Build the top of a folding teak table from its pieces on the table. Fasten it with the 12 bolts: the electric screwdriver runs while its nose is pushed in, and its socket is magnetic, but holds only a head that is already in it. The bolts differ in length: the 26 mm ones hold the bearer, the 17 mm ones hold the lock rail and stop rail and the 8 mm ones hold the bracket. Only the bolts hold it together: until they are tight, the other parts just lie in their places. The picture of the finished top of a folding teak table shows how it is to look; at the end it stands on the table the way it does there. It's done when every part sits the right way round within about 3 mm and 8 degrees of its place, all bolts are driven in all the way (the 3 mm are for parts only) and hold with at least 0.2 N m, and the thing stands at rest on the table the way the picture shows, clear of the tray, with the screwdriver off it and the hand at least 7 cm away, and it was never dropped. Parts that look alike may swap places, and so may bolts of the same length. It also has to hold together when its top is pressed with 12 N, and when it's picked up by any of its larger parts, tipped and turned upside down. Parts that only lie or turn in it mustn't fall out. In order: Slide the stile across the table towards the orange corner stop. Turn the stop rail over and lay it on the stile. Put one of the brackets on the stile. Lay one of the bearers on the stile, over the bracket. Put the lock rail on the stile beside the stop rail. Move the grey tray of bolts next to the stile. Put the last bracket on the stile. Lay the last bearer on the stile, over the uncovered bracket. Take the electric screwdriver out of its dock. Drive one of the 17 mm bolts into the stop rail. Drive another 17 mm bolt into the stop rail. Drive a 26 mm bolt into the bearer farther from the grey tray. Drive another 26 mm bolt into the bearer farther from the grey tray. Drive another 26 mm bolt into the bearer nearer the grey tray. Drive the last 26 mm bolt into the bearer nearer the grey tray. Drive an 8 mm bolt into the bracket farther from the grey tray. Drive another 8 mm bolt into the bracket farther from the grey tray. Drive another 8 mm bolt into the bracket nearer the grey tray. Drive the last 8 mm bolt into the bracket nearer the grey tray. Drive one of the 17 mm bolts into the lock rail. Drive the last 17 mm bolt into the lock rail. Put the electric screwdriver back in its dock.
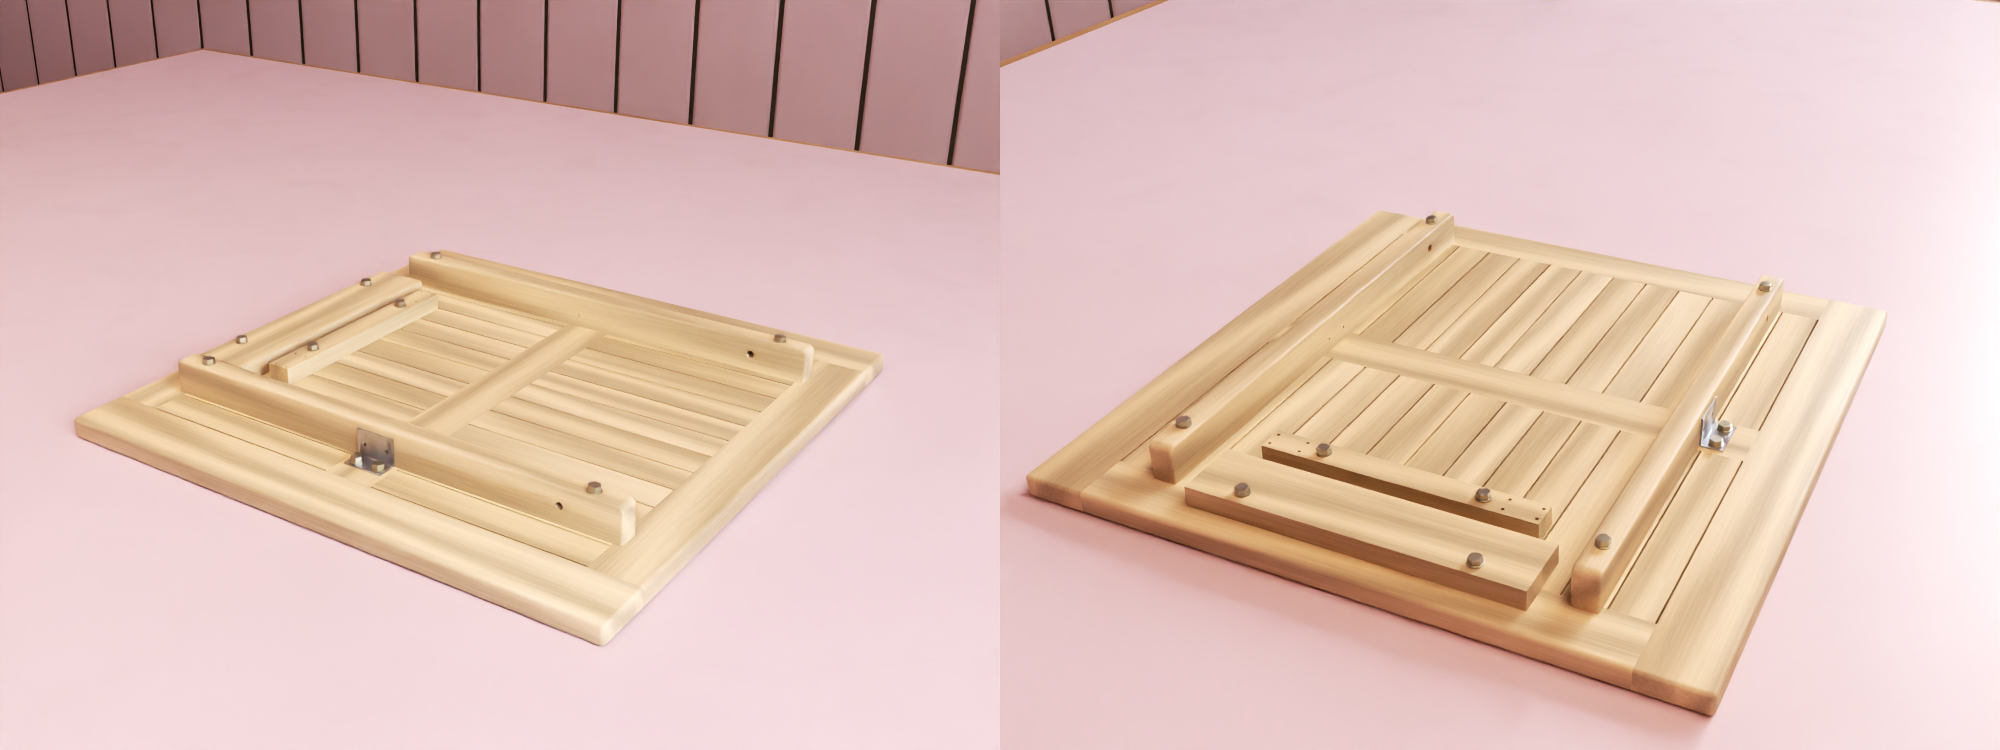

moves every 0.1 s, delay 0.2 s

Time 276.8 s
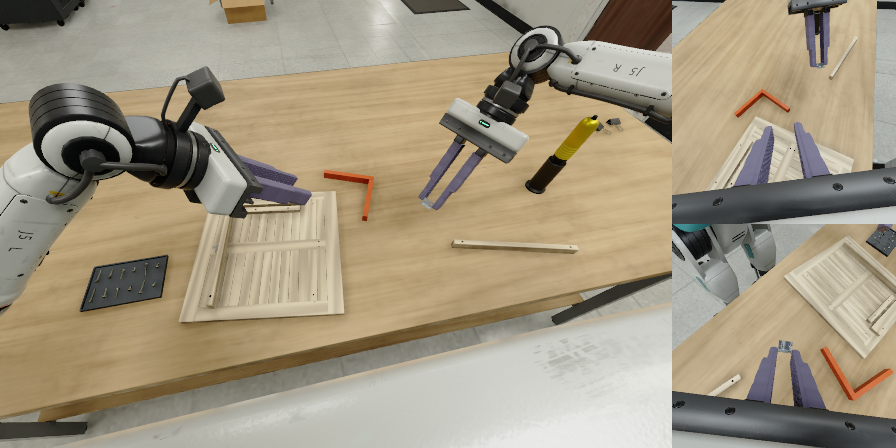C554 R545604334457584466432495573021e615536296 L489586326557571542559499419032e399576260 E488555

R445493501494504504500 L510511508
R445494499494504504500 L506506505
R445495498494504505500 L501503502
R454495499495503504500 L499501501
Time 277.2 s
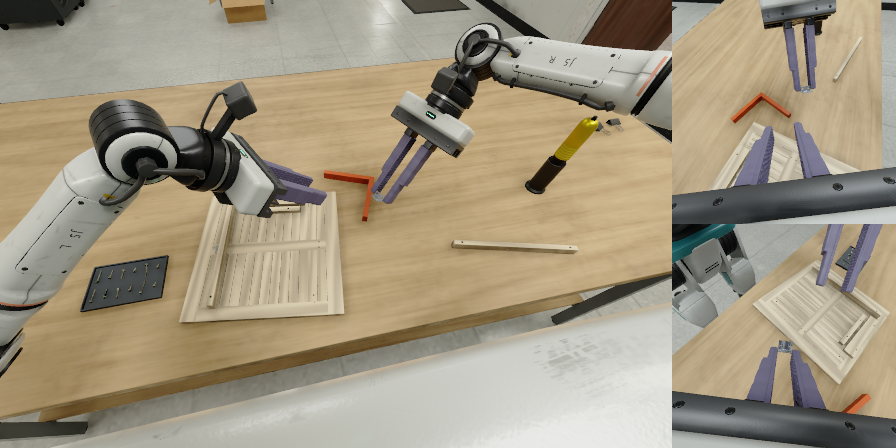C555 R521601335450577461436498577021e602538305 L494591330557570542559499420032e404578261 E488555

R466495501496502503500
R481496501
R493499500499501501500
hold
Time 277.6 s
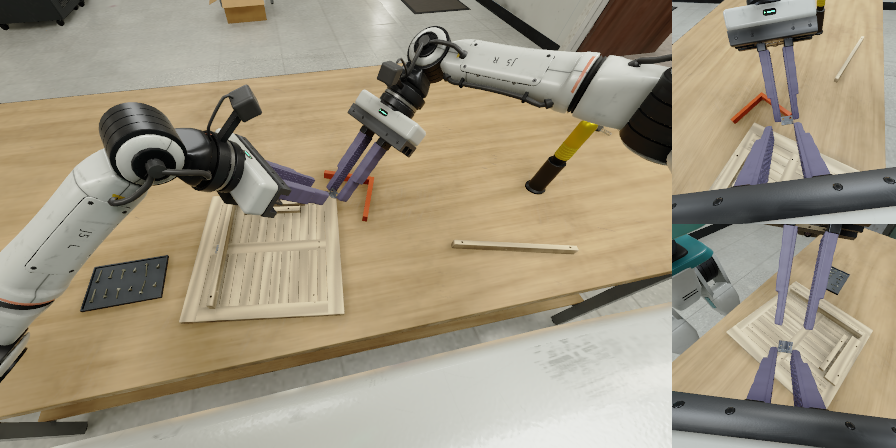C555 R501599335445571457439501579021e590540311 L494592331557570542559500420032e404578261 E488555

R501500500
hold
hold
hold
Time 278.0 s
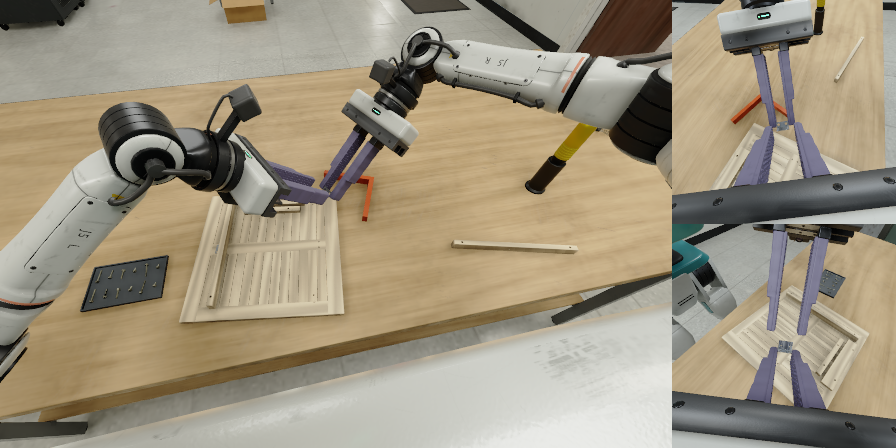C554 R499599335444570457440501580021e589541311 L494592331557570542559500420032e404578261 E488555

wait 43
L501501501
L504506504
L506509505
L506510505
L505509503
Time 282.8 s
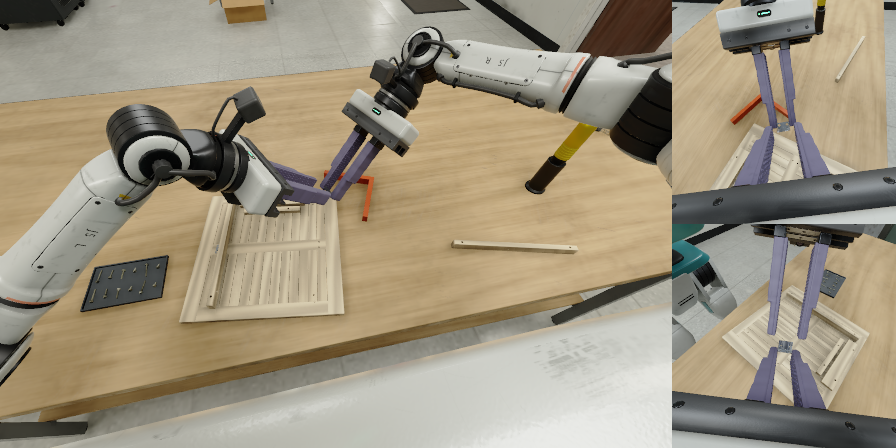C554 R499599335444570457440501580021e589541311 L495594332557570542559500419032e405579262 E488555

L503505501
hold
hold
L500500500500500500468
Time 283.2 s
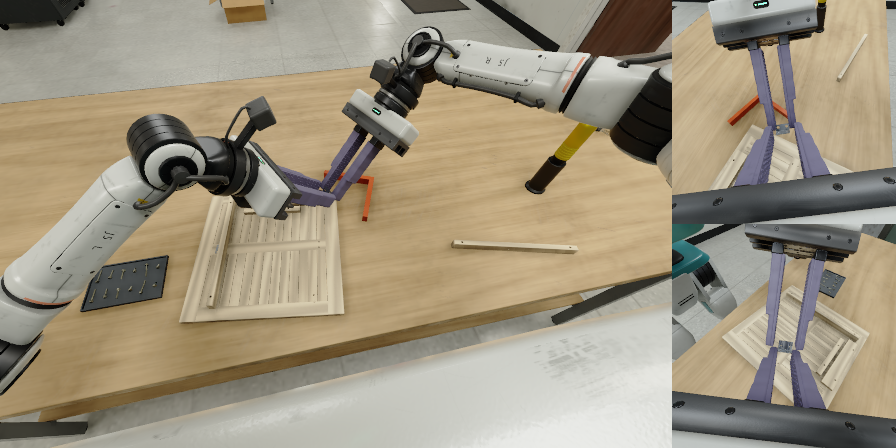C554 R499599335444570457440501580021e589541311 L497597333557570542559500420032e407580262 E488555

hold
hold
hold
hold
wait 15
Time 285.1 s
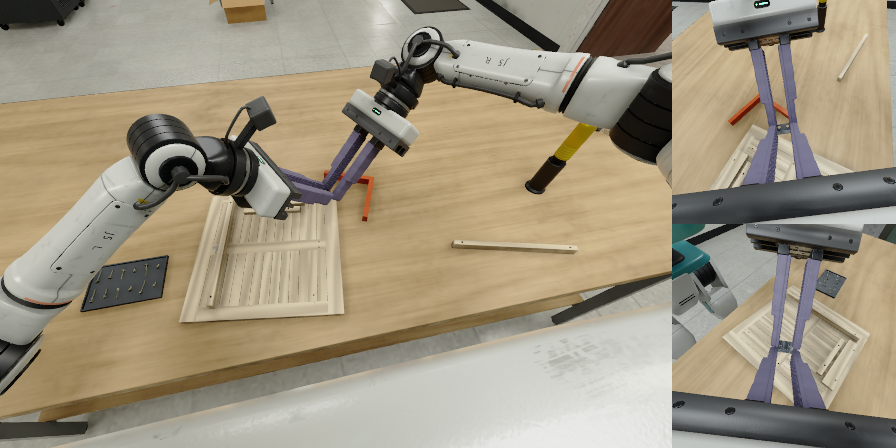C554 R500599335444570456440501580021e589541311 L497597334557570542560500420020e407580262 E488555

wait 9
R500500501500500500515
R500500501500500500514
hold
hold
hold
hold
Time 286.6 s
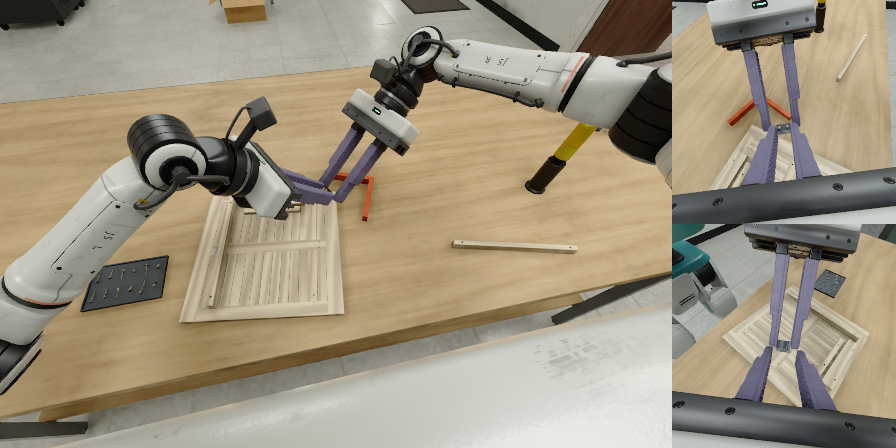C554 R500599335444570456440501580036e589541311 L497597333557570542559500419020e407580262 E488555

hold
R501499501
R503497502
R508490506
R514484510501500500540
R520484509504497501540 L500501500500500501500
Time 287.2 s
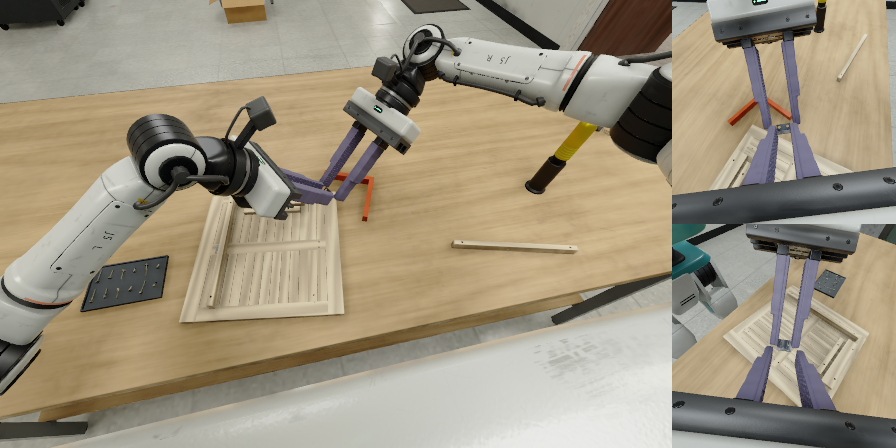C555 R501598336444570456440502580035e589541311 L497597333557570542559500420020e407580262 E488555

R525488505508493502540 L499503499499501503500
R529496501512487502540 L498509498498505509500
R532503497516482503540 L496516497497509516500
R533507495518480503531 L496522496495512520500
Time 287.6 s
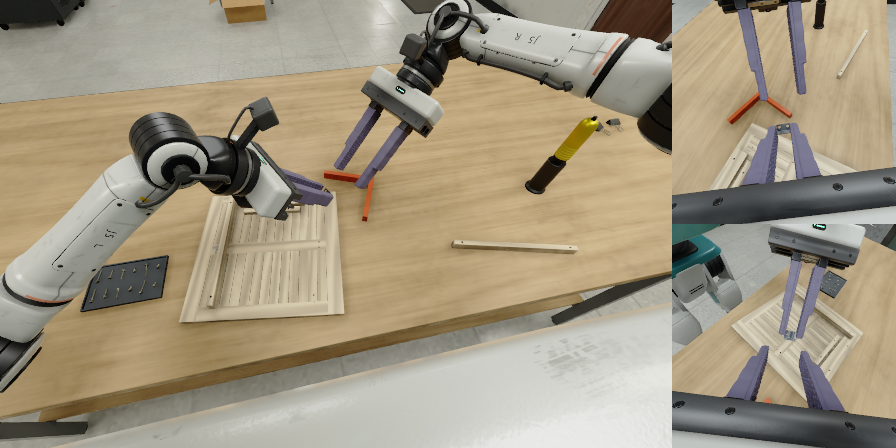C555 R510592339445573459434493575058e593537310 L497598333555573540558501419020e407580262 E488555

R534507494519479503500e524494487 L496524495494514522500
R534506494518478503500 L495523494493515522500
R535505495517478502500 L494522493493515522500
R535505494516477502500 L495522493492515521500
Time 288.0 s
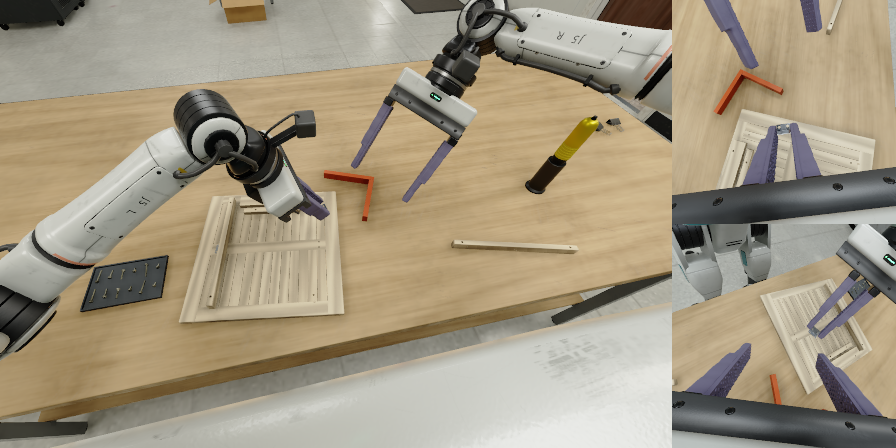C555 R525594337454581465416473547100e603535305 L495607331537589525540510409020e412572271 E488555

R534505494515477501500 L495522493491516520500
R534505493515477500500 L496522494490515517500
R535504494515476500500 L497522496491512514500
R535505494514476500500 L498521497495508509500
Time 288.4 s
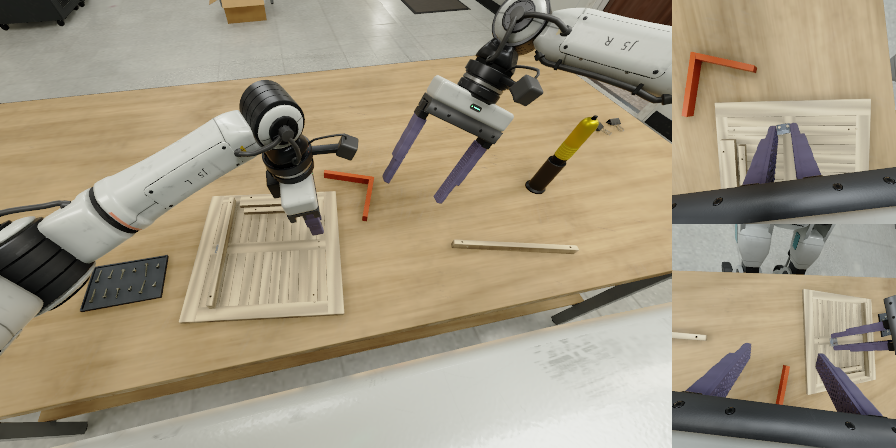C554 R540596335463588471407464508100e612535298 L492617328512599507514505401020e423565281 E488555

R535506495513475500500 L498519500498503504500
R534506496512475499500 L498517500
R534506496511475498500 L500513500
R535506496511475498500 L501508501
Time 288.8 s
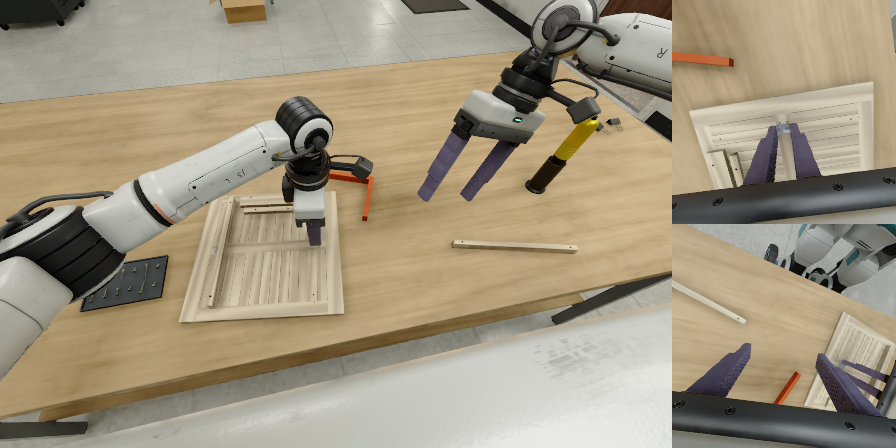C554 R553598333471593478411465471100e621534290 L491625327501600499504499400020e431563283 E488555

R535506496511474497500
R535505494510474497500 L500501500
R534505493509474496500
R534505493509474496500
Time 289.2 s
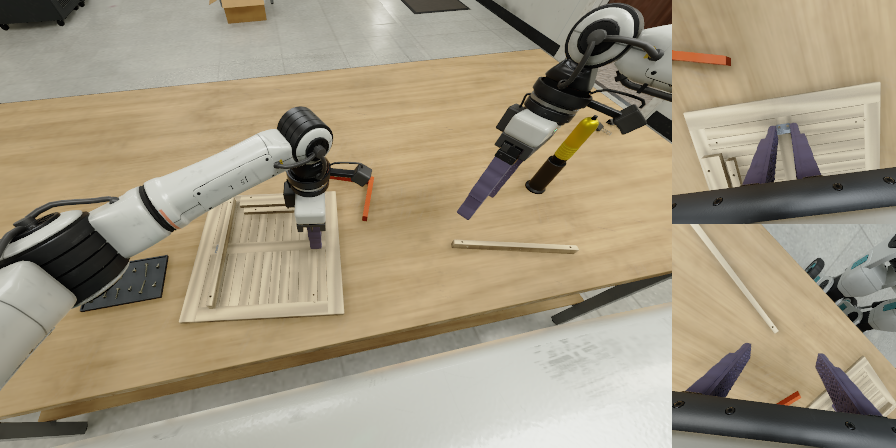C554 R570601331483598486432478430100e627534281 L491628328501600499504499400020e432565283 E488555

R533506493508473495500
R533506494507473495500
R533506495506474495500
R529504496505478495500
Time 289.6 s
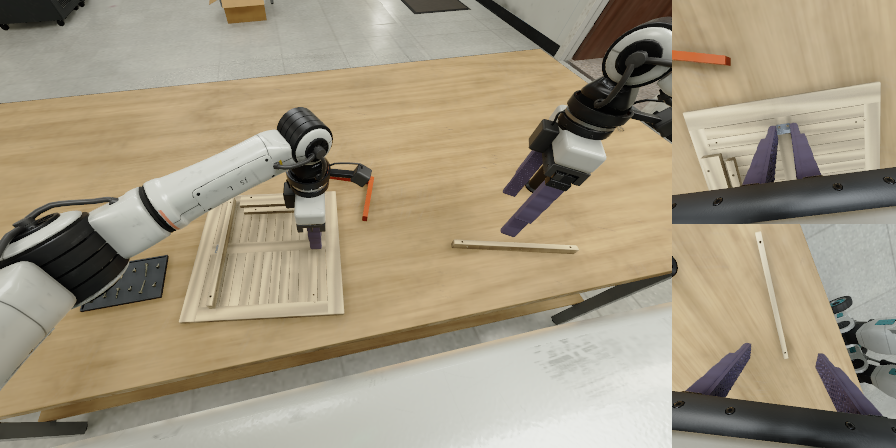C554 R585603328493600494464492407100e633534271 L491628328501600499505499400020e432565283 E488555

R522503497503484496500
R512502499502491497500
R504501500
hold
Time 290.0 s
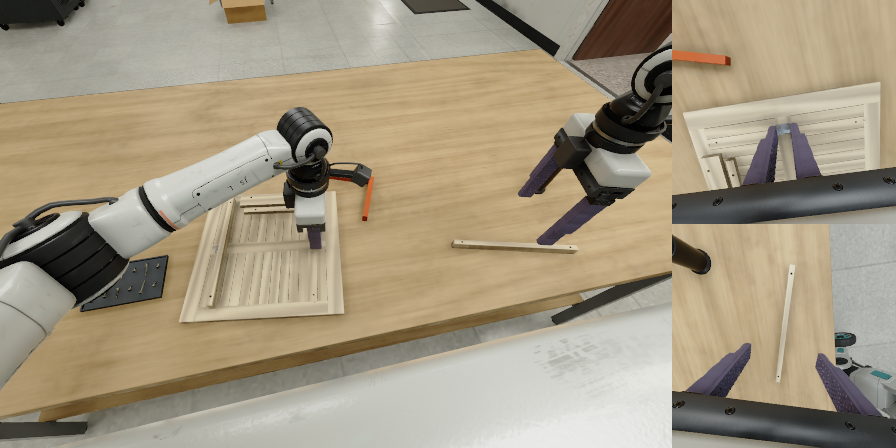C554 R596605327500600500493500400100e636534263 L491628328501600499505499400020e432565283 E488555

R500500500
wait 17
L500501500
L500503500
L500504500
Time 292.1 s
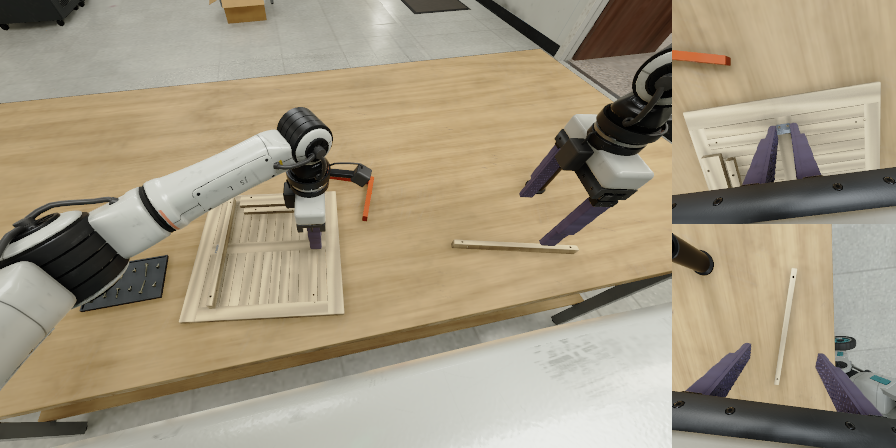C554 R596605327501600501494501400100e636534262 L491628328501600499505499400020e432565283 E488555

L500504500
L500503499
L500502499
hold
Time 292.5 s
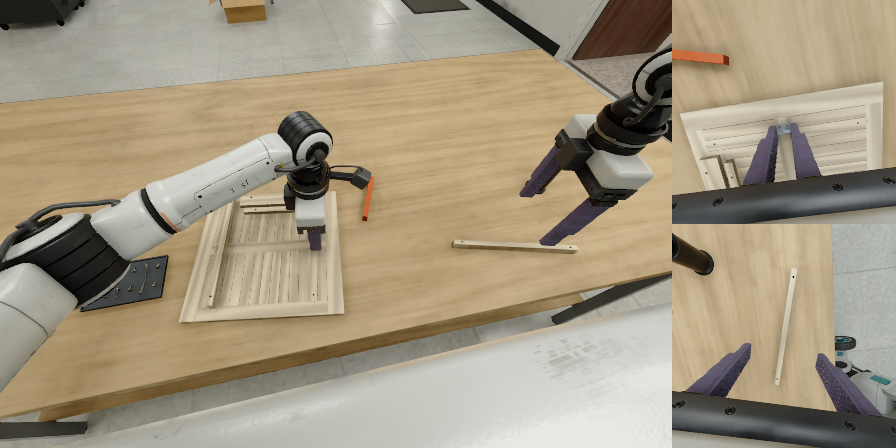C554 R596605327501600501494501400100e636534262 L491630328501600499505499400020e432565283 E488555

L500502500
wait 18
L500502500500500500514
L500501500500500500510
L499501500
hold
hold
hold
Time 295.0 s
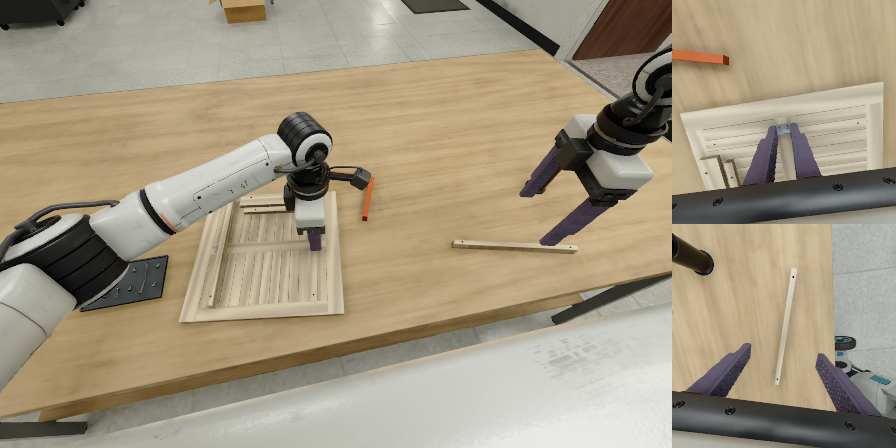C554 R596605327501600501494501400100e636534263 L491630327501600499504499400026e432566282 E488555

L500496500e501502500
L500484500
L500478499
L499485500
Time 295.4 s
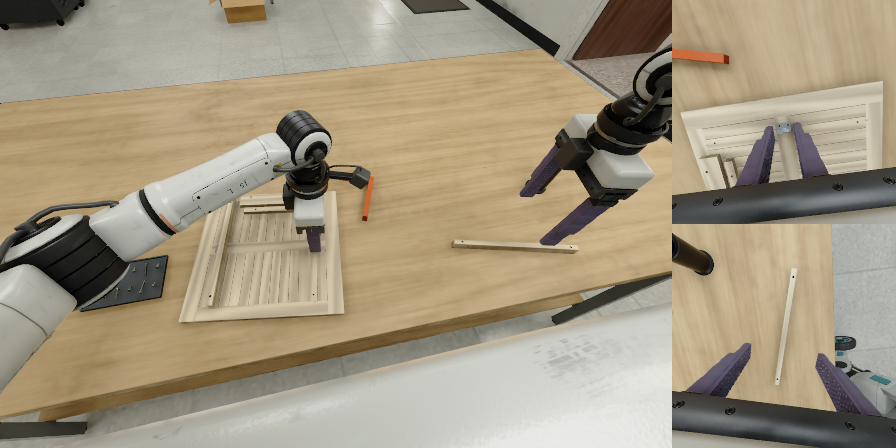C554 R596605327501600501494501400100e636534262 L491629327501600499505499400030e432566282 E488555

L499496499
hold
hold
hold
hold
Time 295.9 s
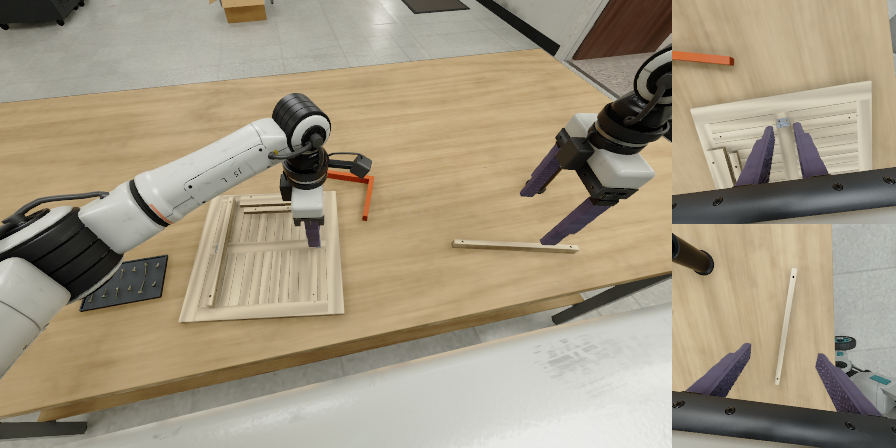C554 R596605327501600501494501400100e636534262 L491623327501600499505499400030e431563283 E488555

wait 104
R500500500500500500460
R494512501500500500460
R486529503500500500460
R482538503
R483537502500500500460
R489530501501500500460e495503511
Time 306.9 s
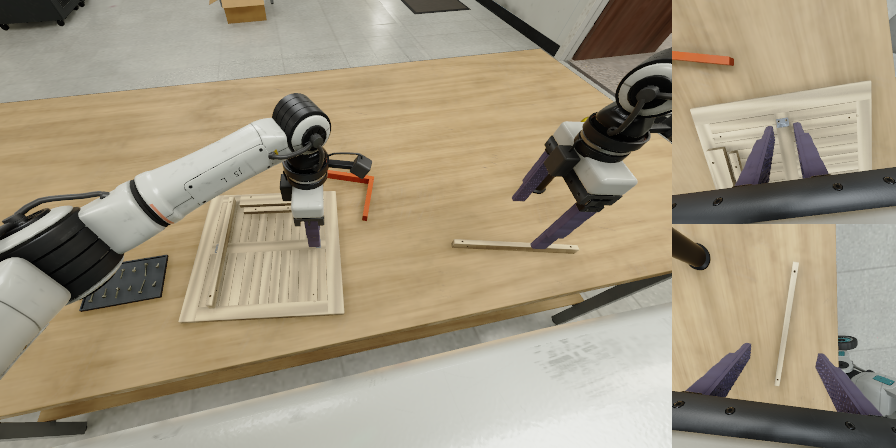C554 R593611327501600500494500400096e635535265 L491623327501600499505499400030e431563283 E488555

R497524500501500500469
R501515499
R501506499500500501500
hold
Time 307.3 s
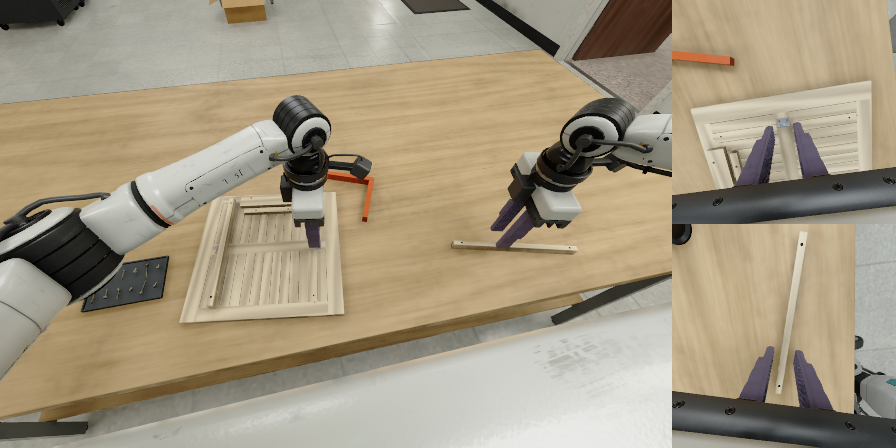C554 R588626328501600500494501400029e633538270 L491624327501600499505499400030e431564283 E488555

hold
hold
hold
hold
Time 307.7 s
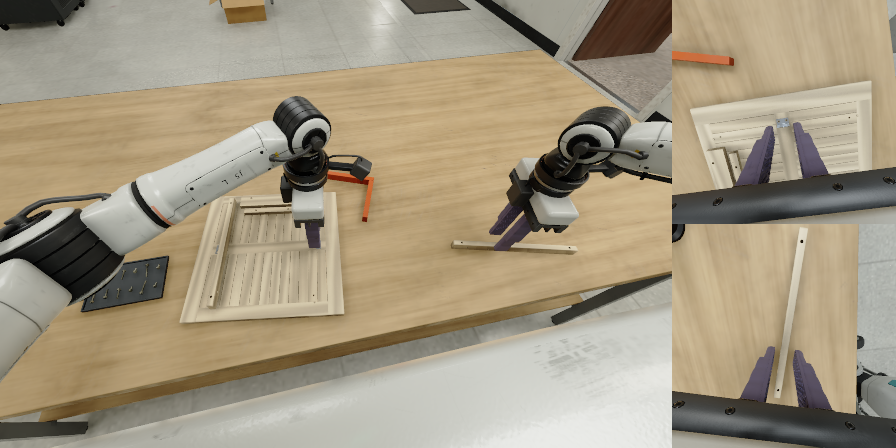C554 R589627328500600500494500400029e633538270 L491624327501600499505499400030e431564283 E488555

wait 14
R500502500
R500508501
R500514501
R500516500
R500513500
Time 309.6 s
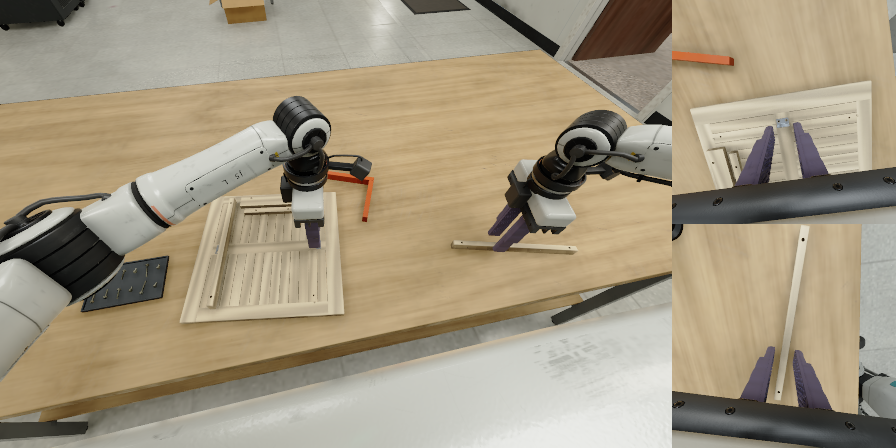C554 R589628328500600501494501400029e633538270 L491624327501600499505499400030e431564283 E488555

R501507500
hold
hold
R500500500500500500471
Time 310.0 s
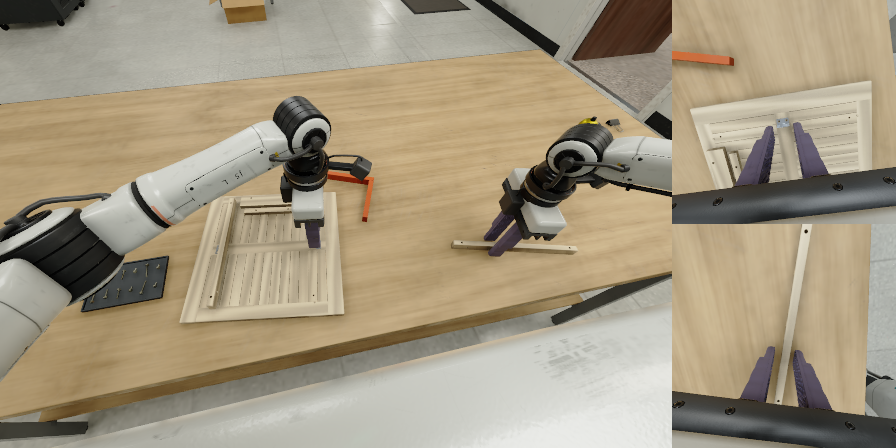C555 R589634328500600500494500400029e632539272 L491624327501600499505499400030e431564283 E488555

hold
hold
hold
hold
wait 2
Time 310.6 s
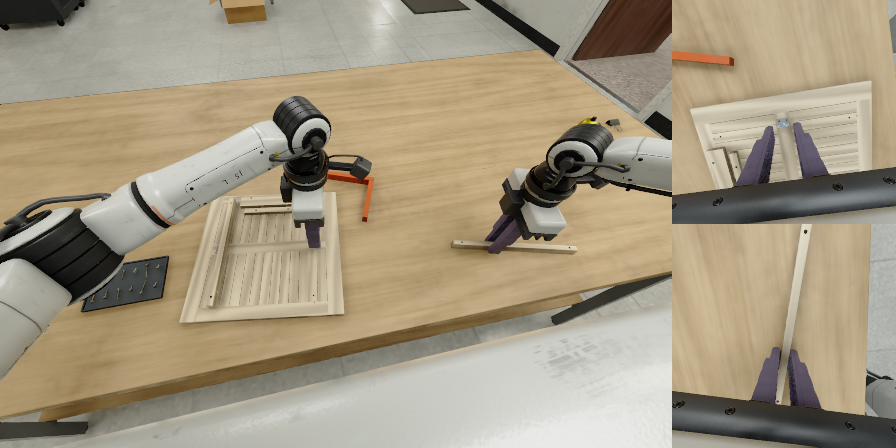C554 R589634328500600500494500400011e632539272 L491624327501600499505499400030e431564283 E488555

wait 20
R500493499 L494496500500501500500
R500484498 L486491501500503500540
R497473498500499500500 L473490501500508500540
R492464499500497500500 L461492500500514500540e467498493
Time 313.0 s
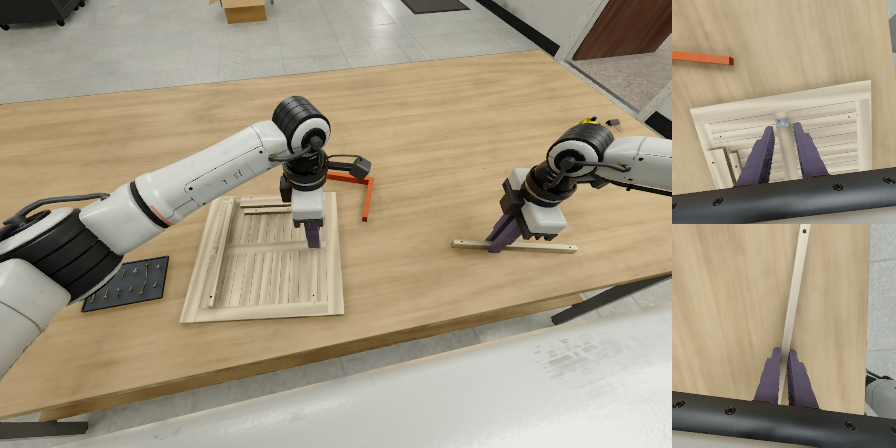C555 R589633328500600500494500400011e633539271 L490624327501600499504499400030e430564283 E488555

R480469498500491499500e498495506 L453494500500519500540
R466481497499484499500 L451495499499521500540
R456492496499478500500 L450496500499521500540e464494485
R451498493499475500500e484502529 L448498500500522500540
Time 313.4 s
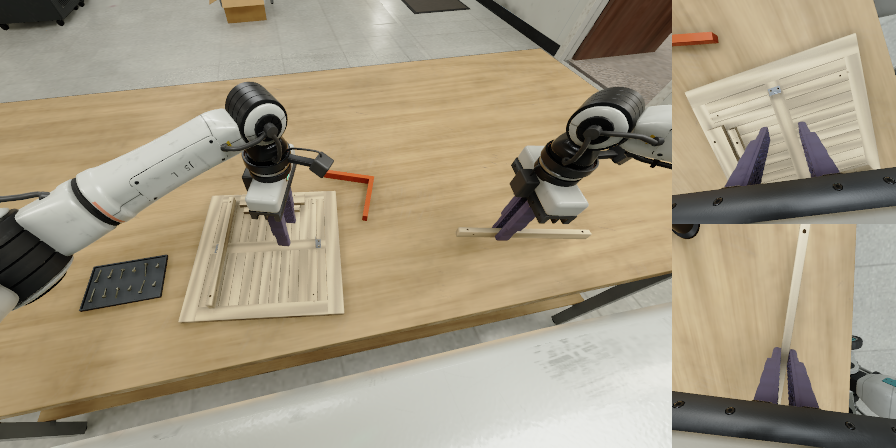C555 R585619327500600501500501400011e633537270 L474619327501600499484500401056e417561280 E488555

R448499492500475500500 L447497499500522501521
R446499494500475501500 L447498499500522501500e469493481
R447500495500475501500e471503535 L447499499499522500500
R448498496500475501500 L447497500499522500500
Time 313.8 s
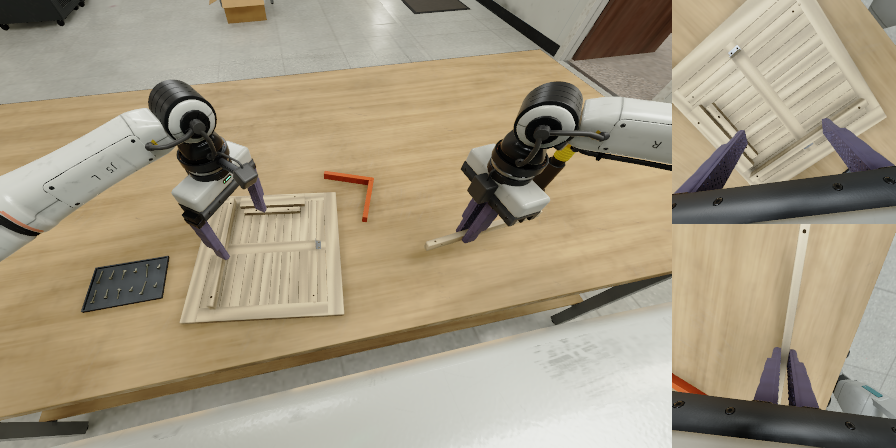C554 R564618324501600501535500406011e626538283 L452619327501600499453500412116e401558272 E488555

R449498496500475500500 L447497500500522501500
R449501495500475500500 L447501500500522501500
R449501496500475501500 L448501500500522500500
R448500495500475501500e457500526 L449500498500521500500
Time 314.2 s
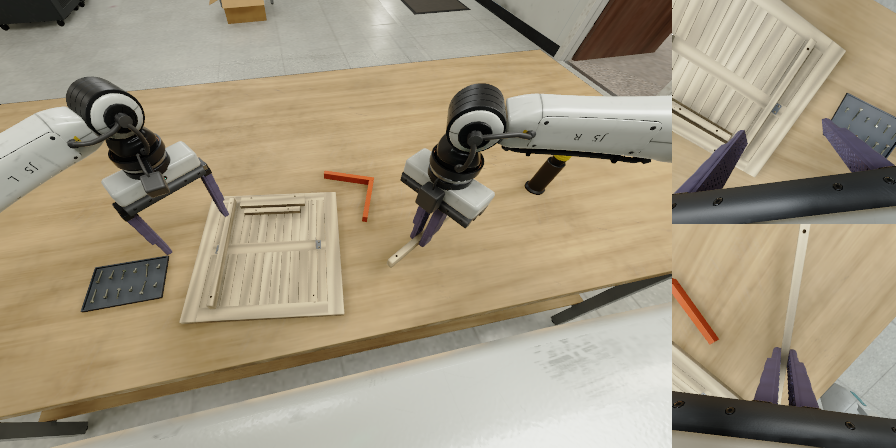C554 R541617322501600500568500426011e612539298 L429618327501600498427499432116e389554263 E488555

R448499494500475501500 L449498499500521501500
R448499494500475501500 L449498500500522501500
R448500493500475501500 L456498500500519501500
R449502491500475500500 L467499500500514501500
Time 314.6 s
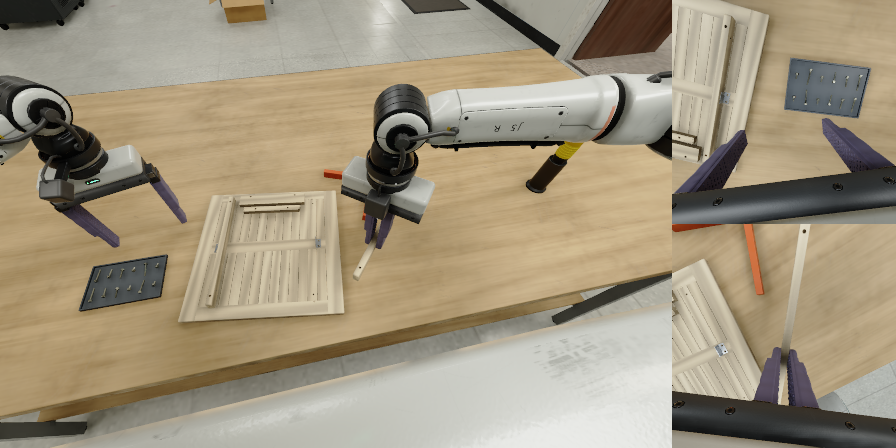C555 R518616319500600500590500457011e592539310 L406616327500600498409500459116e382551255 E488555

R454504493500478500500 L481499500500508500500
R460506496500481501500 L493500500500503500500
R474512499500487501500
R489520501501494501500 L501500500
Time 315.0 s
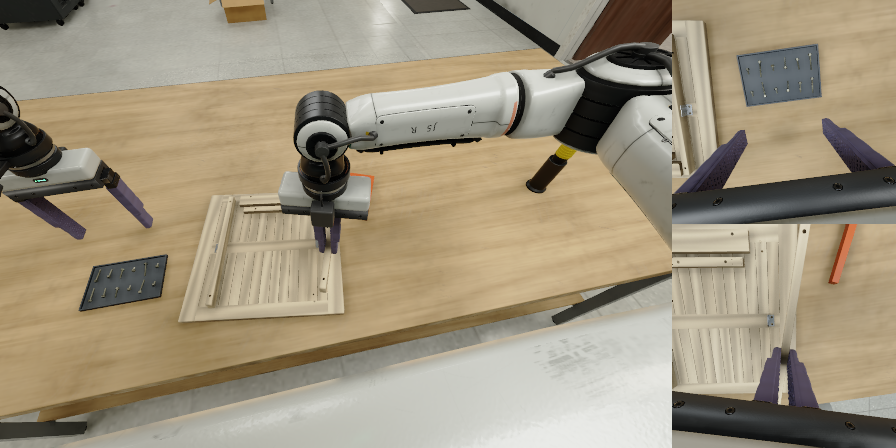C554 R496617316501600500600499492011e571540315 L392616327500600498402500480116e380549252 E488555

R498522501
R500519500
R500514500
R501509500
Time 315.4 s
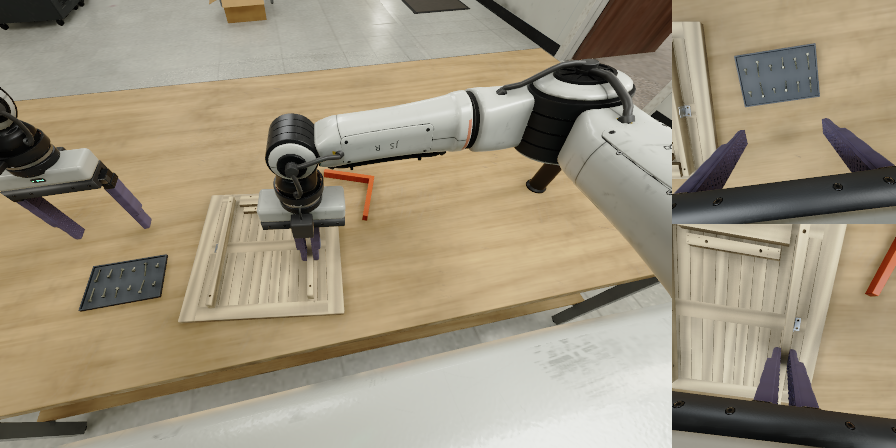C555 R489624315500600500600500505011e564544315 L392616326500600499402500480116e379549252 E488555

hold
R501501500
hold
hold
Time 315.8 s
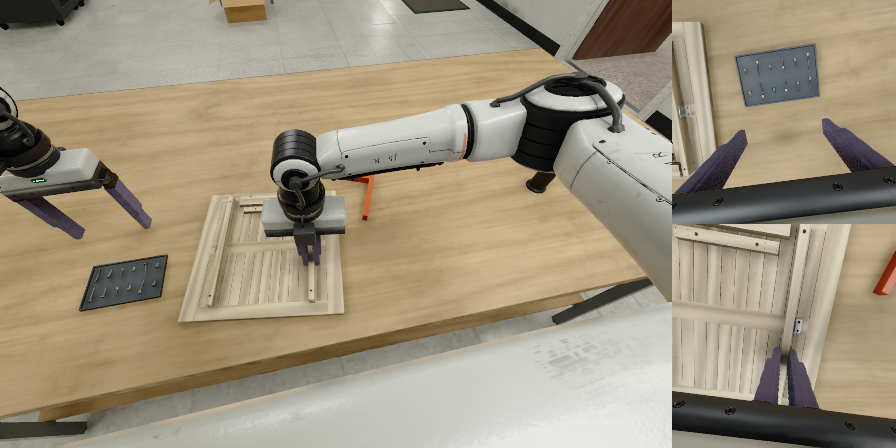C555 R489628315500600500600500505011e564546315 L392616326500600498402500480116e379549252 E488555

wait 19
R502500501
R503501501
hold
hold
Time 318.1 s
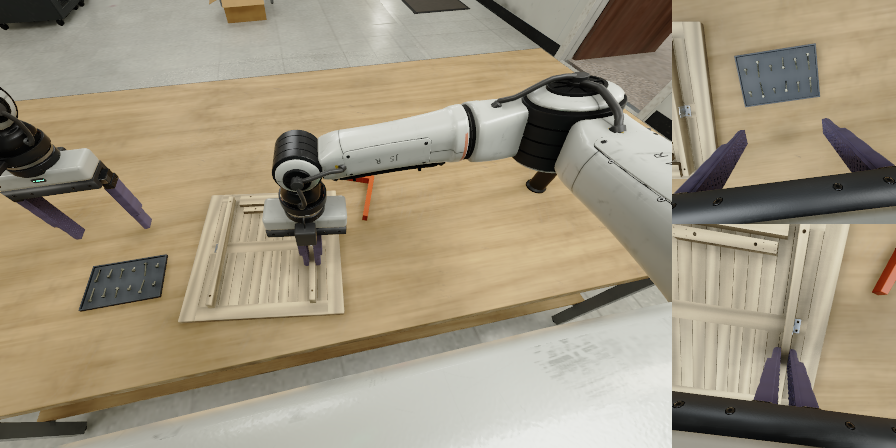C554 R490629315500600500600500505011e564547315 L392616327500600498402500480116e379549252 E488555

R500502500
R500504500
R500504500
hold
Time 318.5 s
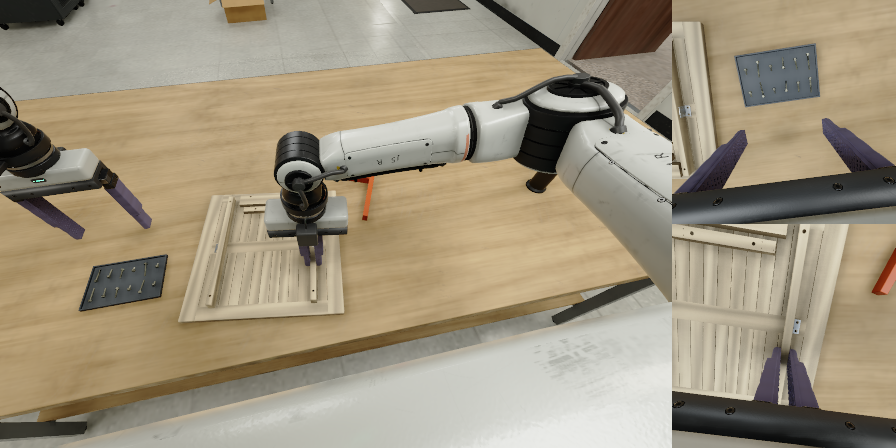C554 R490629315500600500600500505011e565547315 L392616327500600498402500480116e379549252 E488555

R501502500
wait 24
R500502500500500500514
R500501500500500500513
hold
hold
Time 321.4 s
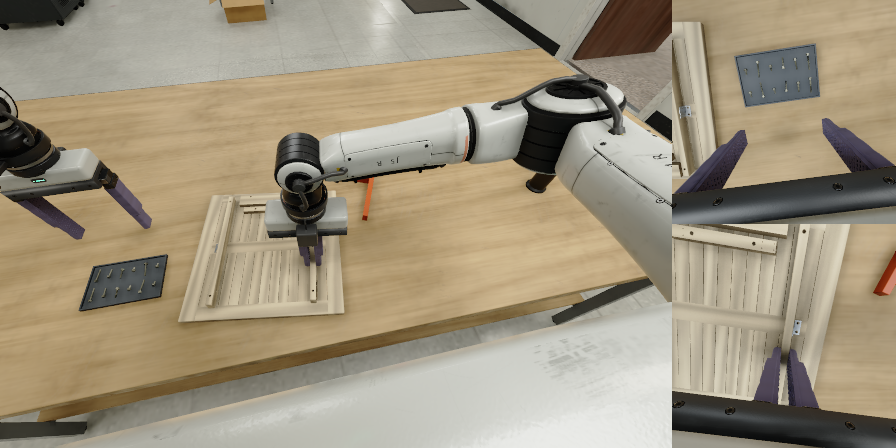C554 R490630316499600500600501505011e564547315 L392616327500600499402500480116e379549252 E488555

hold
R501499500
hold
hold
